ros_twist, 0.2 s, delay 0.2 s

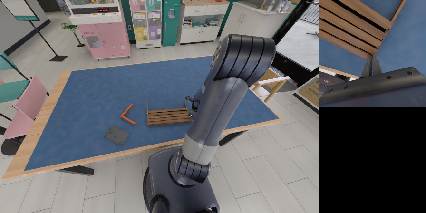R 340 -161 40, 0 0 -100, 63 -78 0, 6. Base. Camera 13 138 687, 59 -12 -80, -20 -98 0

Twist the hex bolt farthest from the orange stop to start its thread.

twist: {linear: {x: -0.004, y: 0.009, z: 0.000}, angular: {x: -0.01, y: -0.01, z: -1.23}}
gripper: {position: 0.004}
cmd_vel: {linear: {x: 0.000, y: 0.000}, angular: {z: 0.00}}
